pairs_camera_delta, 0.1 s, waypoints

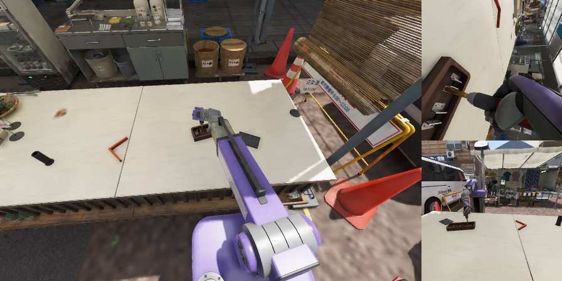R -58 -150 1034, 21 -15 97, -98 -11 19, 3, tips 14 37 119, 17 57 121, 5 52 119, -13 54 120, -28 55 107. Base. Head -5 54. Camera 1653, 0 -59 -81

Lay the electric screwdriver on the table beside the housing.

position x=+0 y=+2 z=+2 rotation rx=-1.3 ry=+0.2 rz=-0.2 grip=-1 thumb thumb_x=+5 thumb_y=+24 thumb_z=-12 index index_x=+3 index_y=-18 index_z=-6 middle middle_x=+0 middle_y=+0 middle_z=+0 ring ring_x=+0 ring_y=+0 ring_z=+0 little little_x=+0 little_y=+0 little_z=+0 | base forward=+0 left=-1 turn_left=+0.0
